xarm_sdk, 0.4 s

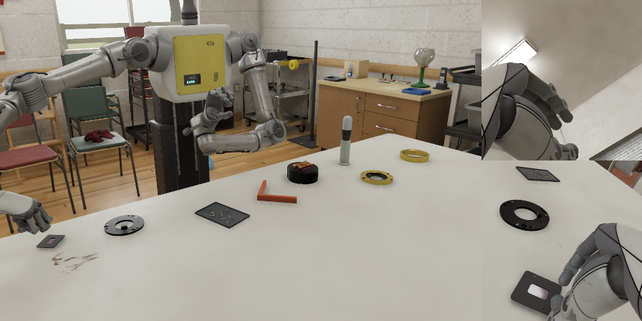R 403 -680 50, -14 21 -97, 64 76 7, 5, tips 17 36 123, 19 66 124, 7 47 80, -11 44 71. L 483 -111 325, 100 0 0, 0 0 -100, 26, tips 15 -30 134, 26 -71 136, 7 -72 135, -11 -43 71. Base. Camera 1480 -739 583, -78 52 -35, 56 83 -2
right.set_servo_cartesian([402.7, -680.0, 49.6, 175.8, -14.1, 141.0])
right.set_gripper_position(39)
right.move_thumb(17.2, 35.8, 122.5)
right.move_index(18.5, 66.2, 123.7)
right.move_middle(6.6, 47.1, 80.3)
right.move_ring(-10.7, 43.7, 70.9)
left.set_servo_cartesian([482.8, -111.1, 324.5, -89.9, 0.2, -90.0])
left.set_gripper_position(210)
left.move_thumb(15.1, -29.6, 133.9)
left.move_index(25.5, -71.2, 135.6)
left.move_middle(6.9, -71.6, 135.1)
left.move_ring(-11.0, -43.4, 71.4)
base.move(0.0, 0.0, 0.0)

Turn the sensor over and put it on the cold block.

right.set_servo_cartesian([390.6, -670.3, 24.4, 175.8, -14.2, 141.5])
right.set_gripper_position(37)
right.move_thumb(17.3, 35.6, 122.5)
right.move_index(18.1, 65.6, 123.7)
right.move_middle(6.6, 47.0, 80.3)
right.move_ring(-10.7, 43.8, 70.7)
left.set_servo_cartesian([482.8, -110.9, 324.5, -89.8, 0.2, -90.0])
left.set_gripper_position(213)
left.move_thumb(15.6, -29.3, 134.0)
left.move_index(25.8, -71.2, 135.1)
left.move_middle(6.9, -71.6, 134.7)
left.move_ring(-11.0, -43.4, 71.5)
base.move(0.0, 0.2, 0.0)
